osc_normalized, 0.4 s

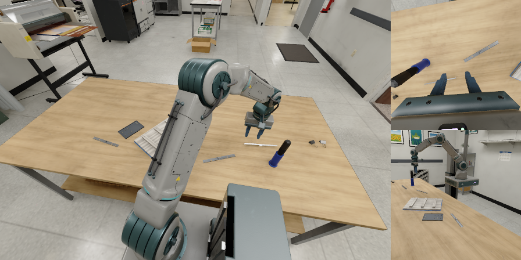R -247 -469 219, 0 0 -100, 100 -5 0, 44. Base. Head -80 47. Camera -63 71 786, 12 -67 -73, -98 -17 0

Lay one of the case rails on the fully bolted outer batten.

[0.569, 0.020, -0.106, -0.007, -0.005, 0.283, 0.19, 0.000, 0.000, 0.000, 0.000, 0.000]
